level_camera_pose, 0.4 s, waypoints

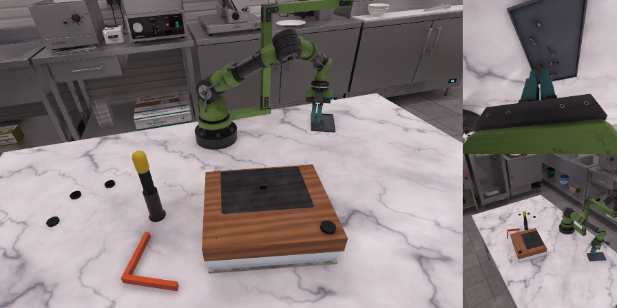R 321 561 1008, -6 97 -22, 96 -1 -28, 10. Camera 592, -3 58 81, 100 5 0
R580640502494597478596499472010

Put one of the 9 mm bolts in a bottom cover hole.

R581641502495597478597500476010
